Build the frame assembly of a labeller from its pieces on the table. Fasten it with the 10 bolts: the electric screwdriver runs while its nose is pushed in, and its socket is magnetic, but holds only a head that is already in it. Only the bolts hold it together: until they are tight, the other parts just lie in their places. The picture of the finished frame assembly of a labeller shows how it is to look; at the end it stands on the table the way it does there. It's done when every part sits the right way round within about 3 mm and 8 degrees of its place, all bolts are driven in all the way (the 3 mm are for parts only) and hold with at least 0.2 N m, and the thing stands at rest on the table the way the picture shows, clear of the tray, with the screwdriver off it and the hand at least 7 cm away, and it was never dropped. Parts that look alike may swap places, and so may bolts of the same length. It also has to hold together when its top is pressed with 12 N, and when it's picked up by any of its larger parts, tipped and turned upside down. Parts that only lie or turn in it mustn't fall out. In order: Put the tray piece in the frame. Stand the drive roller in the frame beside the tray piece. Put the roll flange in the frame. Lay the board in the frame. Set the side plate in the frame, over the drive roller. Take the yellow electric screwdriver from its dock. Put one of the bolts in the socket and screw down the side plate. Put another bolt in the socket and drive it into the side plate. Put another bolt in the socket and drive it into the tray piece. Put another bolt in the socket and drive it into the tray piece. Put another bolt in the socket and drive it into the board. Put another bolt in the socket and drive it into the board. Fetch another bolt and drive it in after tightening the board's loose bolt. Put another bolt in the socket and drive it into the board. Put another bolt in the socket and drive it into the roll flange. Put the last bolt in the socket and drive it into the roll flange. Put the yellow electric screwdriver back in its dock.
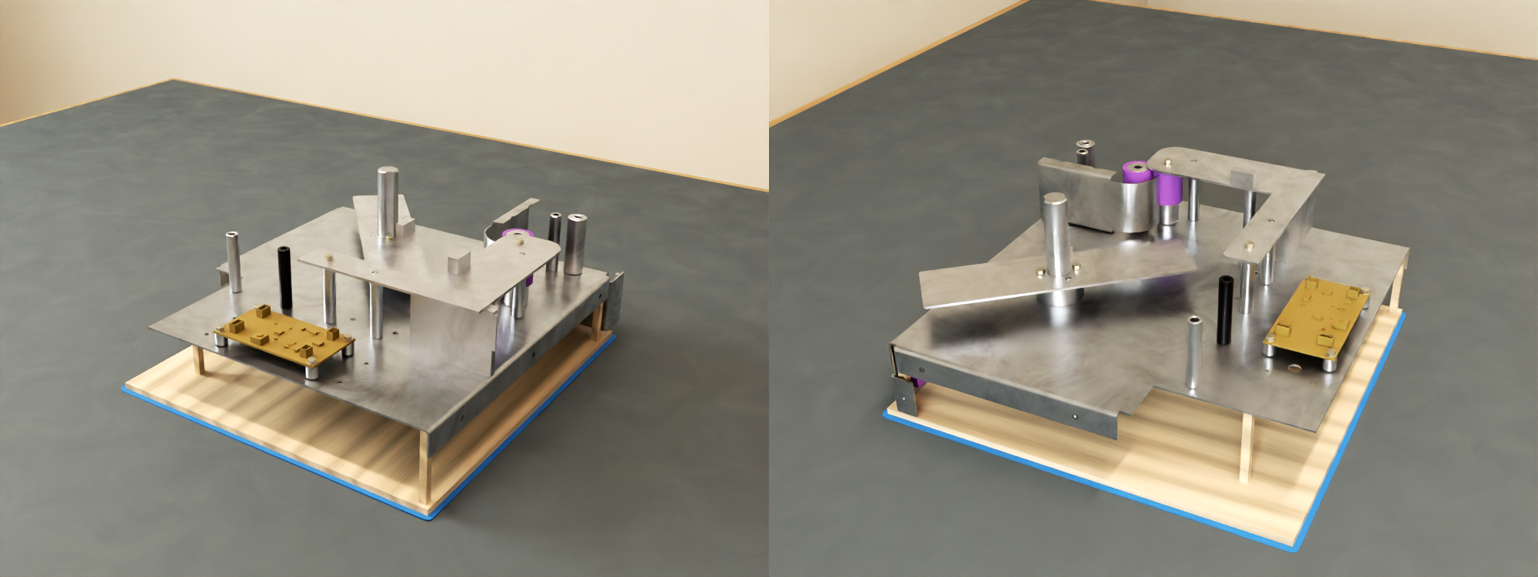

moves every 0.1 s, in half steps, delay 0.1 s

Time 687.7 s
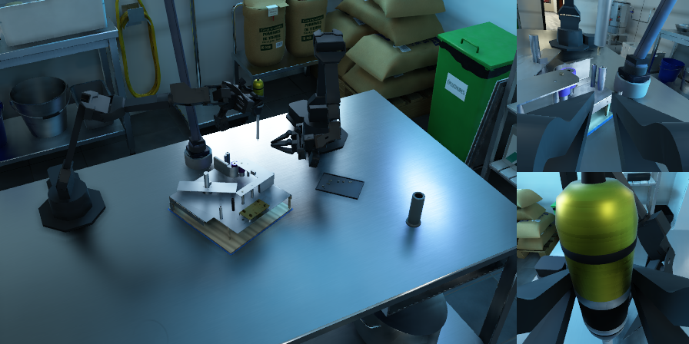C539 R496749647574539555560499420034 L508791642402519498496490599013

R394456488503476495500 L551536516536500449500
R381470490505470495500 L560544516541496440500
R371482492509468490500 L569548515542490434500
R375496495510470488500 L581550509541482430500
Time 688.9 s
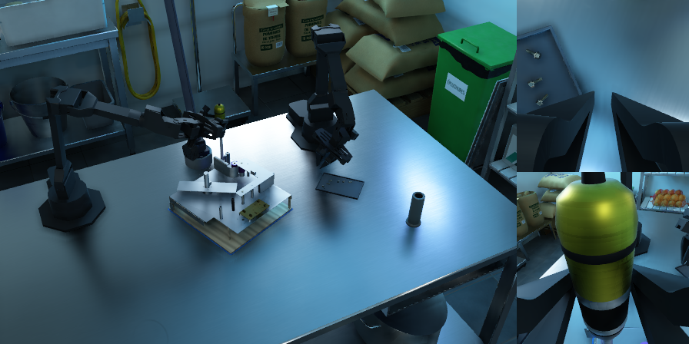C539 R465769645555536575580500440034 L550819645468595504424472559013

L612520465493466446500
L588510469491474459500
L561502475491484473500
L535498482493492483500
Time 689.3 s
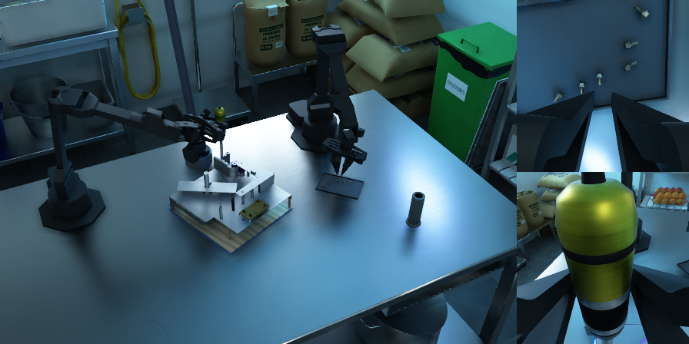C539 R465771645555536575580501440034 L565823641492600499411493545013

L516494489
L505492493495500497500
hold
hold
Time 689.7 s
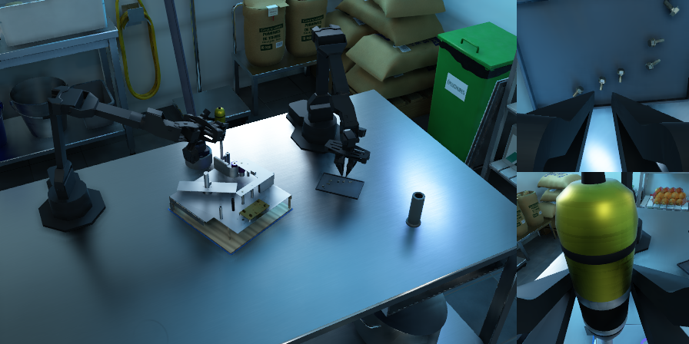C539 R465771645555536575580501440034 L567823641495600498410496544013

hold
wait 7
R502482498
hold
hold
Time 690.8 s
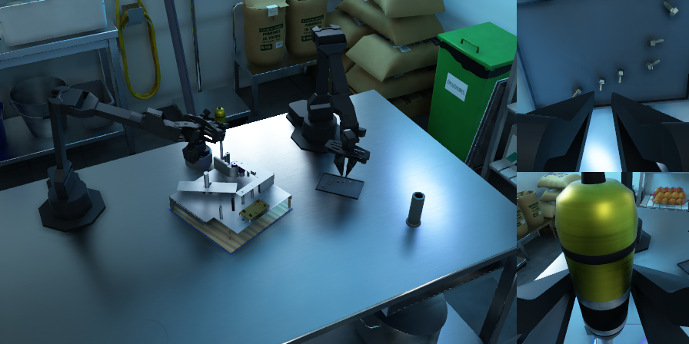C539 R465771645555536575580501440034 L567823641495600498410496544013

hold
hold
hold
hold
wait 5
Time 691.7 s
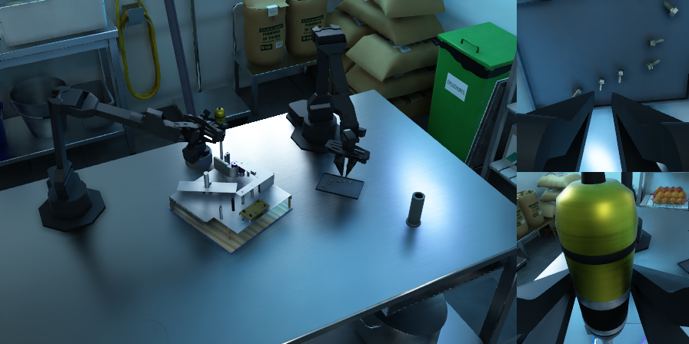C539 R465771645555536575580501440034 L567823641495600498410496544013

hold
hold
hold
hold
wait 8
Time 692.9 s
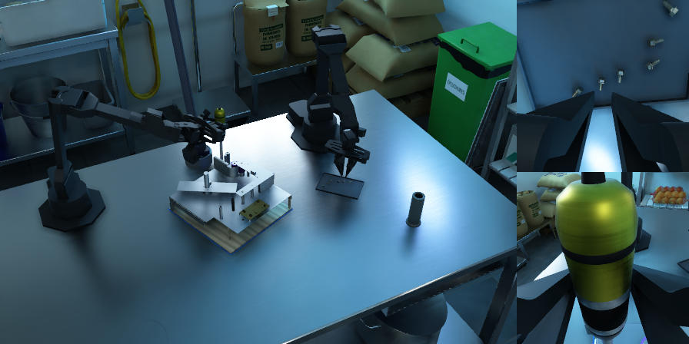C539 R465771645555536575580501440034 L567823641495600498410496544013

hold
hold
hold
hold
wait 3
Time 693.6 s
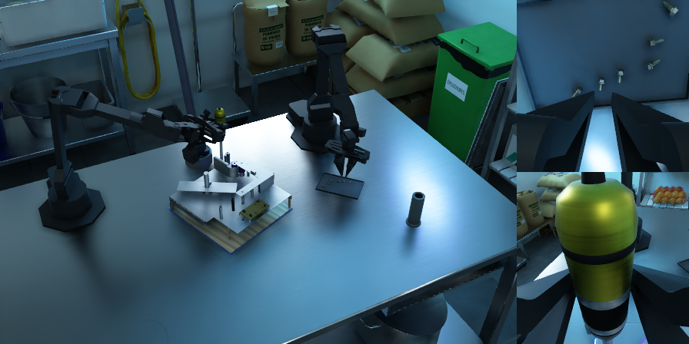C539 R465771645555537575580501440034 L567823641495600498410496544013

hold
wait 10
L499494494498494498487
L498502498500478500500
L496510501502460502500
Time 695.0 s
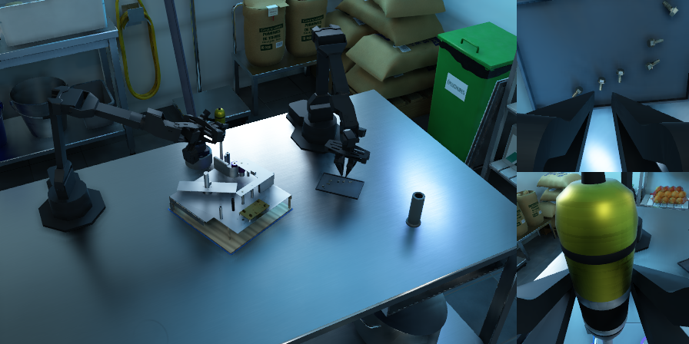C539 R465771645555537575580501440034 L567823641495600498410496543007

L496518503502442502500
L496522503502436502500
L498518500502446502500
L497514496500466500500
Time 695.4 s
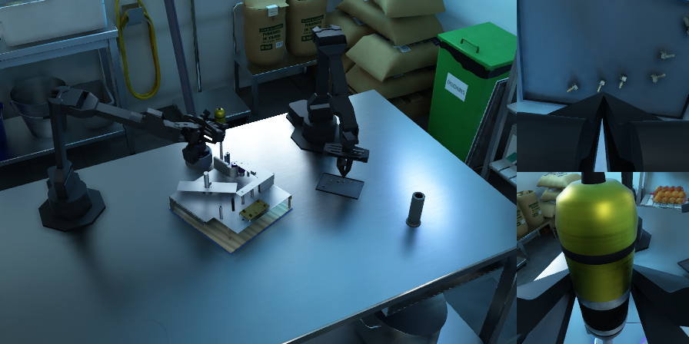C539 R465771645555537575580502440034 L566826641495600498401495512000

L500506490
L499502484498496498500
L501498480
L502494473
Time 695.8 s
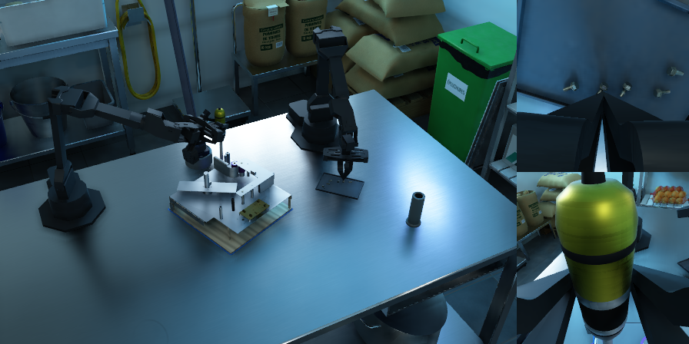C539 R465771645555537575580502440034 L566828641495600499400495502000

L501492471
L501492471
L499492472
L500494474
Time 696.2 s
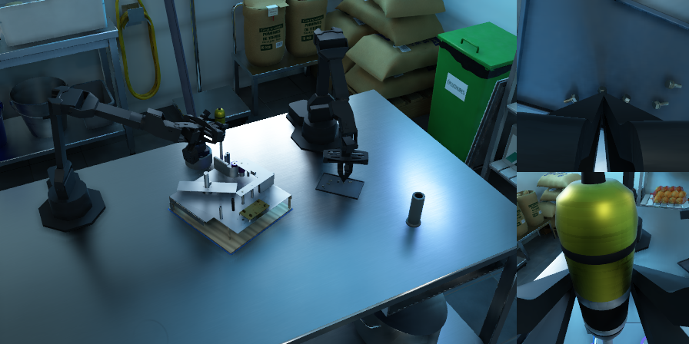C539 R465772645555537575580502440034 L566828638495600498400495502000

L500494474
L502494473
L502494473
L500492474
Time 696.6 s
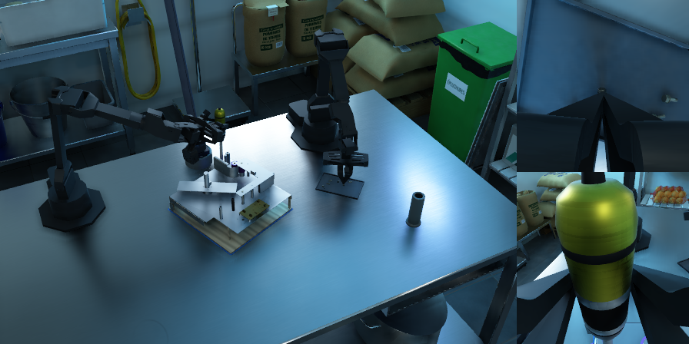C539 R465772645555537575580502440034 L566828635495600498400495502000

L498492476
L498488478
L501476482496502499500
L502466486494502499514
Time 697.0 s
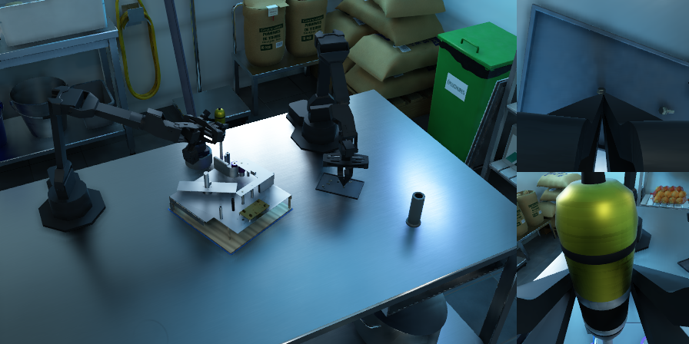C539 R465772645555537575580502440034 L565827633495600498400495502000

L503460491494502499513
L505458493492502499500
L505462493
L503470493
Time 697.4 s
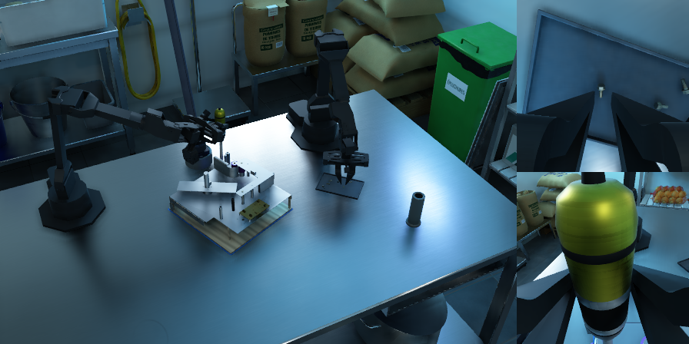C539 R465772645555537575580502440034 L565824633495600498400495503013

L501482494496500499500
L501488494
L501490494
hold
hold
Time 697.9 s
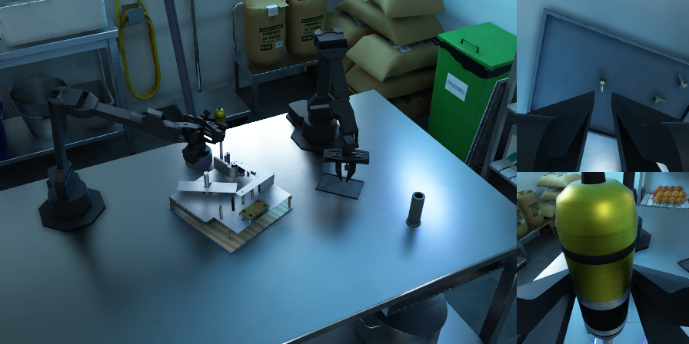C539 R465772645555537575580502440034 L566823633495600498400495503013

hold
hold
hold
hold
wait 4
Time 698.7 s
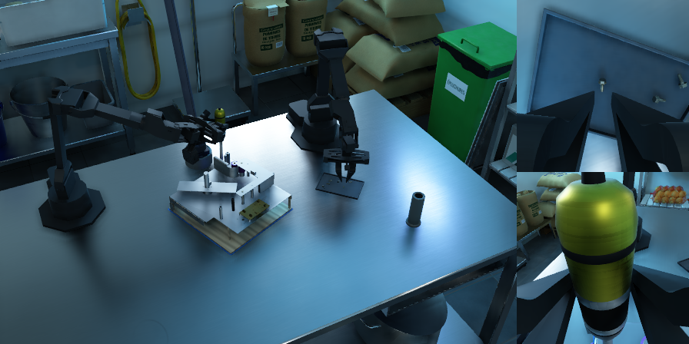C539 R465772645555537575580502440034 L566823633495600498400495503013

hold
hold
hold
hold
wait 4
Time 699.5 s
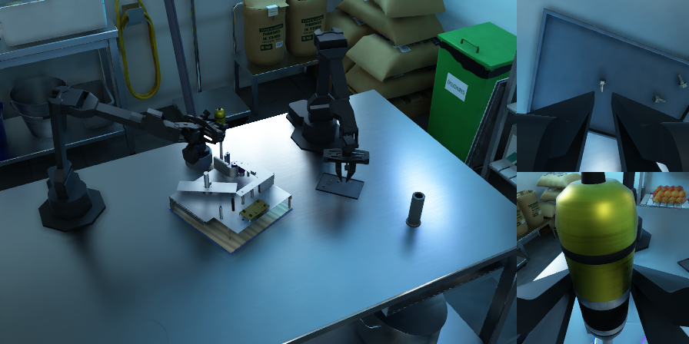C539 R465772645555537575580502440034 L566823633495600498400495503013

hold
hold
hold
hold
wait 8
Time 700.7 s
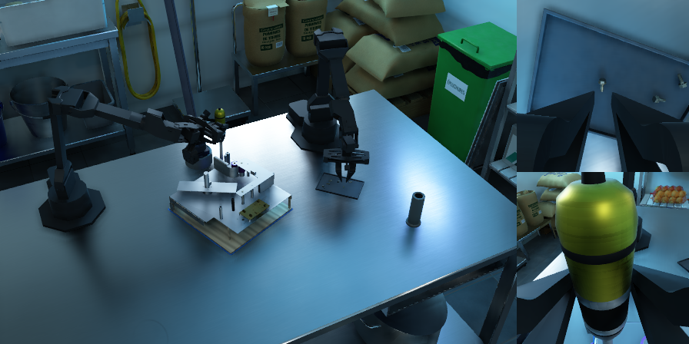C539 R465772645555537575580502440034 L566823633495600498400495503013

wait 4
R502474500 L501494496
R500472500 L502502498498500500500
R496470503 L502510500500502500500
R496472503503500493500 L502518502500504500500
R494474503 L502522502500504500500
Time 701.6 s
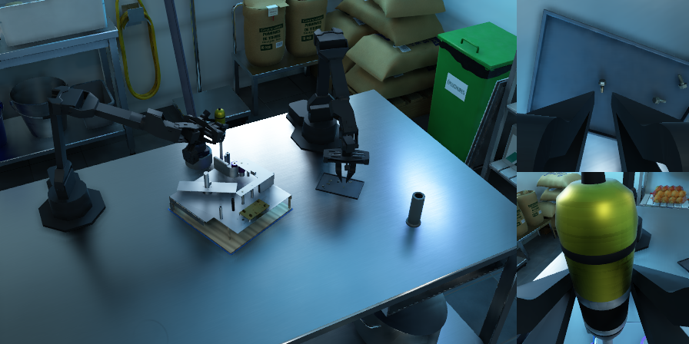C539 R465772645555537575580502440034 L566824633495600498400495504013

R497480505 L504520499
R499484504 L504518497498502500500
L504514497
R500482502503502495500 L502510500
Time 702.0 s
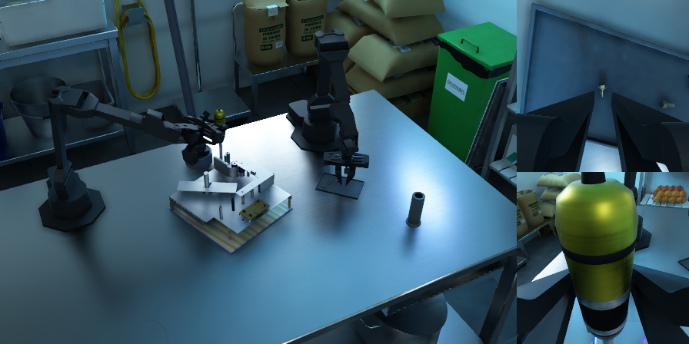C539 R464773645555536575580501440034 L566828634495600498400495506013

L500506500
L500504500500500500500
hold
R501478504 L502498498
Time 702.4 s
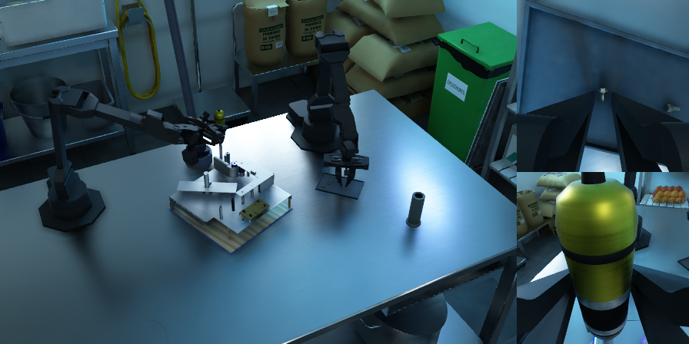C539 R464773645556536575580501440034 L566829634494600498400495506013

L503494493498500498500
L503492491
L503492491496500499500
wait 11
L503492493496500499487
R498478502
hold
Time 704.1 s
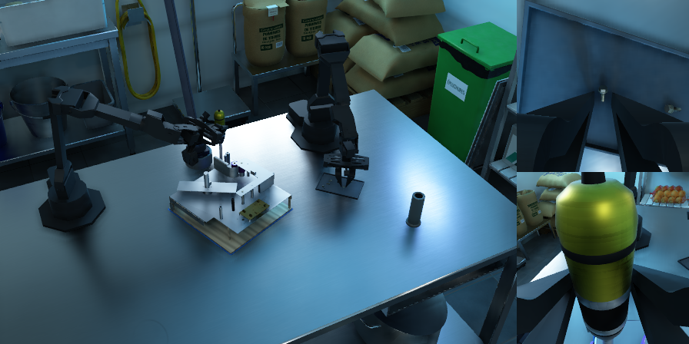C539 R464773645556536575580501440034 L566829634495600498400495506007

R496480503
hold
R498478502
R498478502
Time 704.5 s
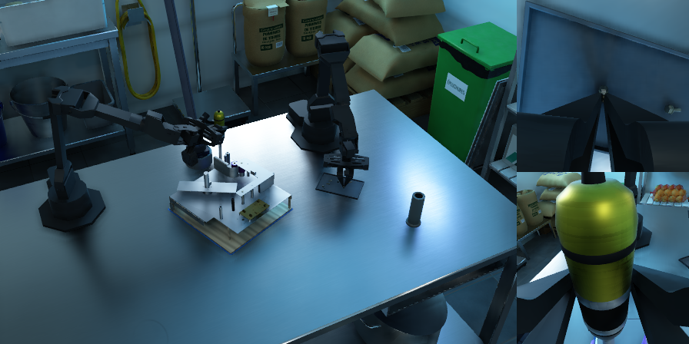C539 R464774645555536575580502440034 L566829634495600498400495506002

hold
R500478502
R500480502
R500482502
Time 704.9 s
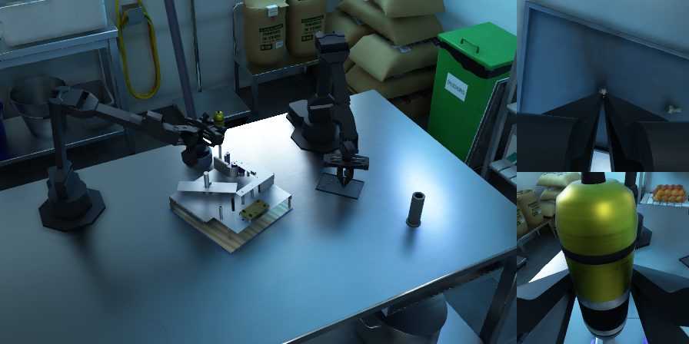C539 R464774645556536575580502440034 L566829634495600498400495506002

hold
R500484502
hold
hold
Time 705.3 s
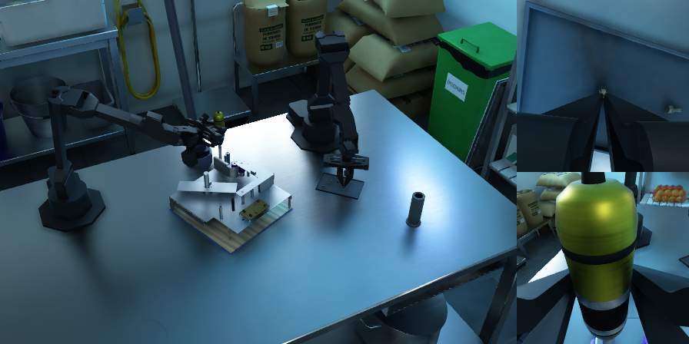C539 R463775645556536575580501440034 L566829634495600498400495506002

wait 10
L503490493
R502486502502500498500 L503480491
R502490500 L502468487494500499500
R502498500502500500500 L500456488494502501500
R502506500500500500500 L496446487492504501500
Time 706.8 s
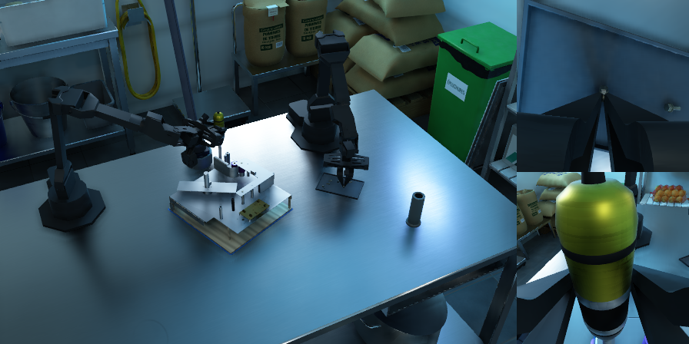C539 R463775645556536575580501440034 L566828634494600499400495506002

R500512500500500502500 L479446493495510509500
R500516500498500502500 L462452502497516517500
R498516500 L438460515501528528500
R498516500 L419466526502536538500
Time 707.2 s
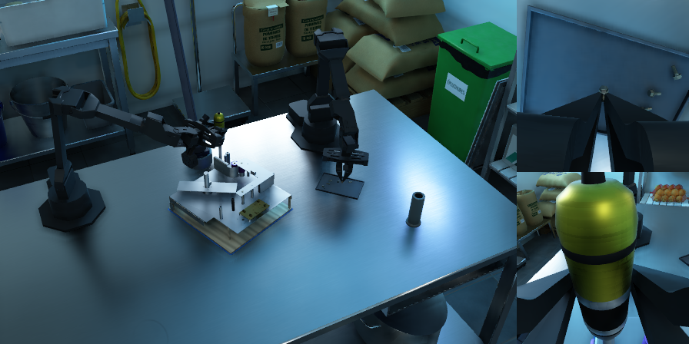C539 R464776645556536575580502440034 L562823635488599500401489512002

R498516500 L406466530501542544500
L400462531498544549500
L399456527493544552500
L400450523489544555500
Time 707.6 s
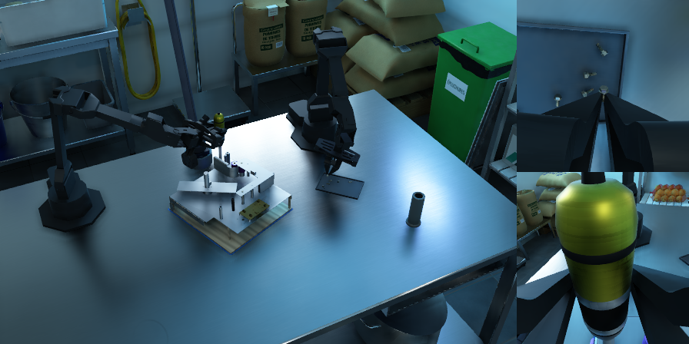C539 R464776645556536575580502440034 L548819640466594508413465535002

L402452521485544557500
R498516500 L400458519482542560500
L399466515476540563500
L401472513473536566500
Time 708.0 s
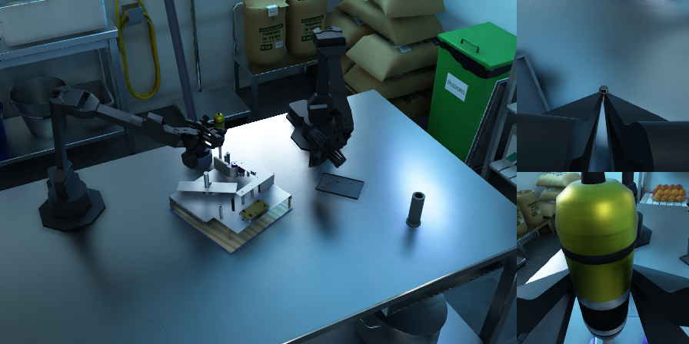C539 R464776645556536575580502440034 L533813644441580513439446558002

L404472506463532569500
L409468499457526568500
R498516500 L419464487450520565500
L430460480447512560500
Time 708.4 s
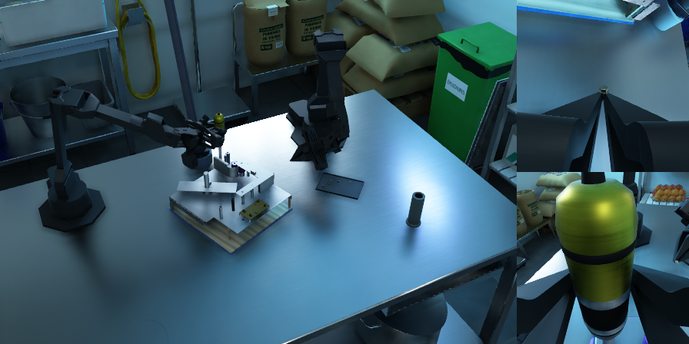C539 R464776645556536575580502440034 L518809645418557512474445579002

L448464478453506548500
R498516500 L466472481465500532500
L484482487479498518500
L494488491491498506500
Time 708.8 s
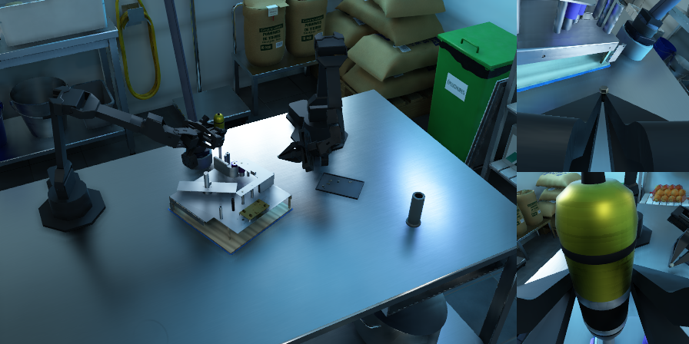C539 R464776645556536575580502440034 L511804642407537504489463592002

hold
R498516500
hold
hold
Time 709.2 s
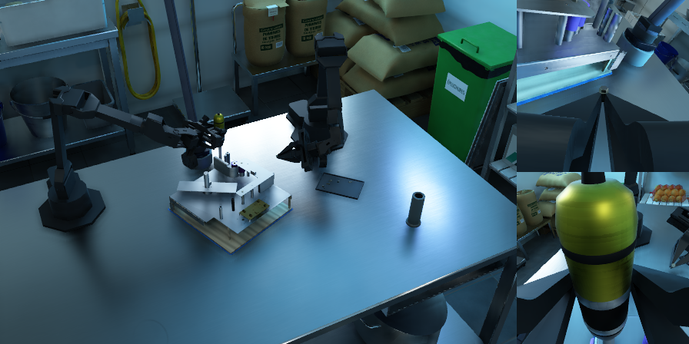C539 R464776645556536575580502440034 L510804641407536503489464593002

hold
R498516500
hold
hold
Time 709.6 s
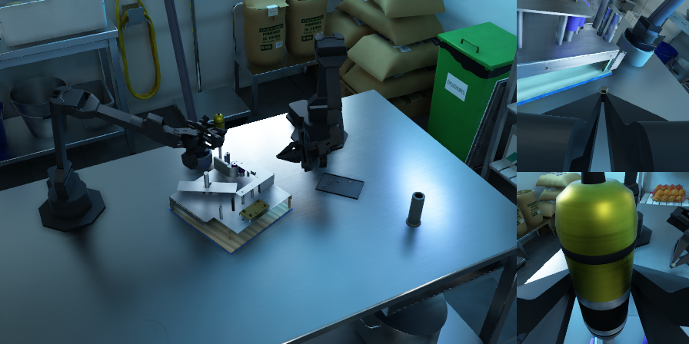C539 R464776645556536575580502440034 L510804641407536503489464593002

R498516500
hold
hold
R498516500
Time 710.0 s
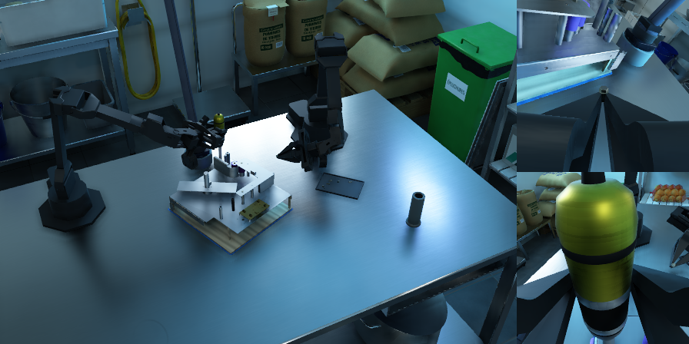C539 R464776645556536575580502440034 L510804641407536503489464593002

hold
hold
R498516500
hold
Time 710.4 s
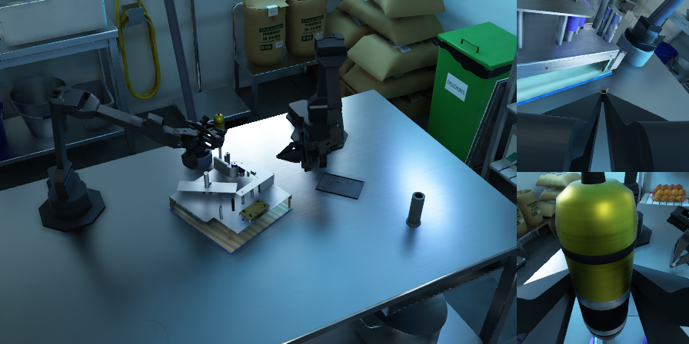C539 R464776645556536575580502440034 L510804641407536503489464593002

hold
R498516500
hold
hold
